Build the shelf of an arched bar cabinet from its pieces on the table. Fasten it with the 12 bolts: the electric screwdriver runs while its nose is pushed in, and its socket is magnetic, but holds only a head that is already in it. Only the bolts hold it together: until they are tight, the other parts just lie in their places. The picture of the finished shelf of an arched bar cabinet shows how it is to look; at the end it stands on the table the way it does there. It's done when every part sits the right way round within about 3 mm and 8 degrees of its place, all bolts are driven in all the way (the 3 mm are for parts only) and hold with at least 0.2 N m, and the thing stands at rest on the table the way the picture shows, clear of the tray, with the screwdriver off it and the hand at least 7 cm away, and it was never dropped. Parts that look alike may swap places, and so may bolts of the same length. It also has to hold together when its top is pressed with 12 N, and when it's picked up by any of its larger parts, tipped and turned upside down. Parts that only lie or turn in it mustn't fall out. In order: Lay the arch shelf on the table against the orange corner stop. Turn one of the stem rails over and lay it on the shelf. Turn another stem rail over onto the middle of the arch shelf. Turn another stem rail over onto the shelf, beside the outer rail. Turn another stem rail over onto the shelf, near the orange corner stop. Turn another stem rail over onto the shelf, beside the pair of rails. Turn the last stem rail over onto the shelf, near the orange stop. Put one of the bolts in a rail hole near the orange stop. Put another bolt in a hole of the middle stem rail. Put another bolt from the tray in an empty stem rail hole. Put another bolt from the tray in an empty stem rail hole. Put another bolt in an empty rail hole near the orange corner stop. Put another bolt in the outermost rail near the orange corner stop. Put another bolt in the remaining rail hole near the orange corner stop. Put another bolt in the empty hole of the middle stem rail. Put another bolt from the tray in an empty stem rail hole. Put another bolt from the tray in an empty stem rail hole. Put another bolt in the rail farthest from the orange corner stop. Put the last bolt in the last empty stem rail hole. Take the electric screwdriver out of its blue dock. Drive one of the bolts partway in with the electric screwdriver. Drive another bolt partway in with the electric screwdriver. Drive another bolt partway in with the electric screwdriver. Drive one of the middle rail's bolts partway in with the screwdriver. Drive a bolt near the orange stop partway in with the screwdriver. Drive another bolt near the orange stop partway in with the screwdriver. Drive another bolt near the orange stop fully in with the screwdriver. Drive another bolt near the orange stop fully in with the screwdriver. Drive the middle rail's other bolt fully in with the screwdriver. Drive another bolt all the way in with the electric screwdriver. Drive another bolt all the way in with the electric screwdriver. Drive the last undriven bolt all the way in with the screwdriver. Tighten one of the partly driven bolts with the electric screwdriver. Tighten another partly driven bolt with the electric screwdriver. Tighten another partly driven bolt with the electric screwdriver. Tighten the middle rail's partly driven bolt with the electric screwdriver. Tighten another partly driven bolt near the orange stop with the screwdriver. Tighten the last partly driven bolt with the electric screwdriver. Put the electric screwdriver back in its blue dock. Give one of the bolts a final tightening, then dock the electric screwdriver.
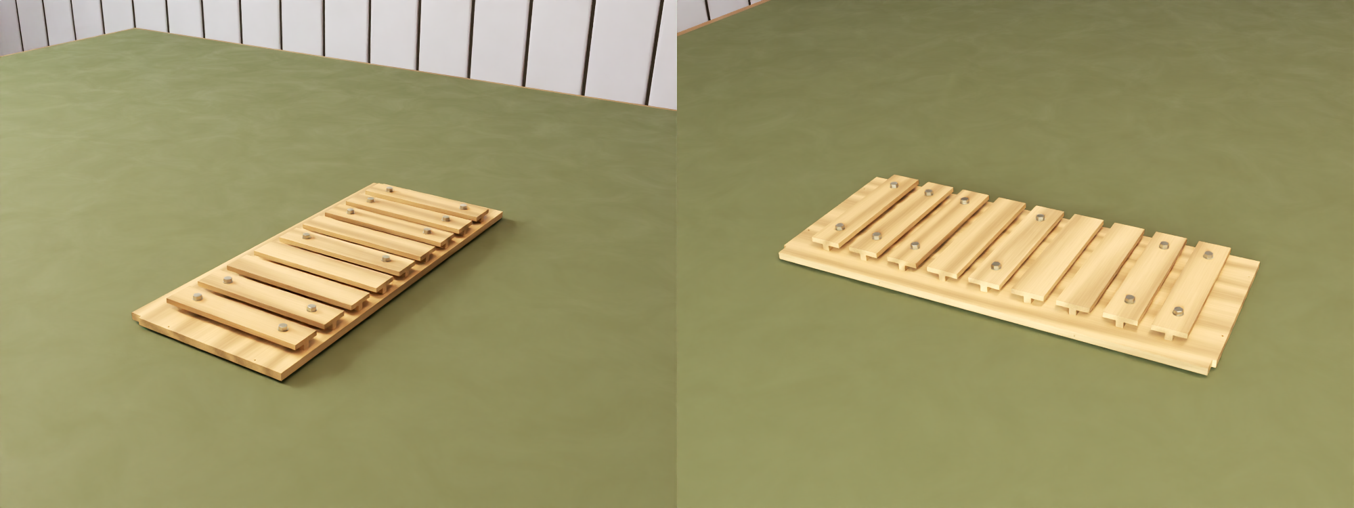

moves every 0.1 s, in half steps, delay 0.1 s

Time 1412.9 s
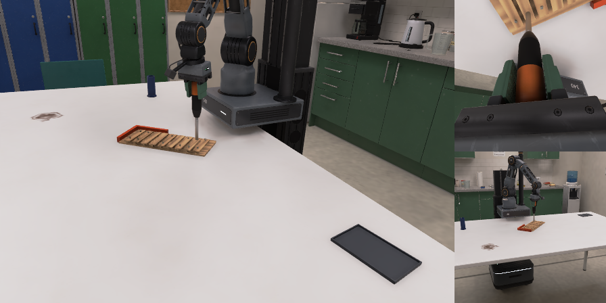C524 R477574526507599513413500549033e503470577

R506498498503500503500
R511502495504500507500
R515502493507500510500
R519504492508500512500
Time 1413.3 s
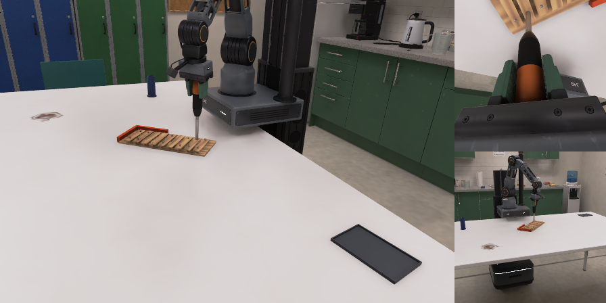C524 R479573525503599515413495549033e504470576

R522504489509500514500
R522504489509500514500
R522504489509500514500
R522506489509500514500
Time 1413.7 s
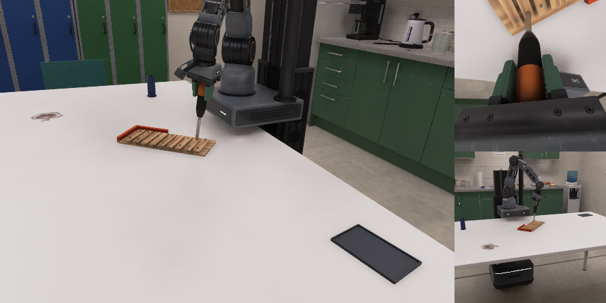C524 R483574523492597521414482548033e506470573

R524506489509500514500
R522508489509500514500
R520508490508500512500
R518506490507500510500
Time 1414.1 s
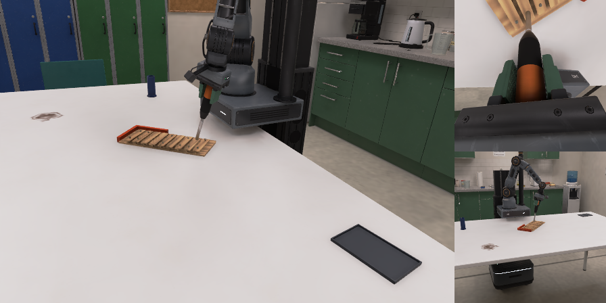C524 R488575520480594528417468546033e508472568

R518508490507500510500
R516506491507502510500
R513506494504502507500
R510504497504500505500
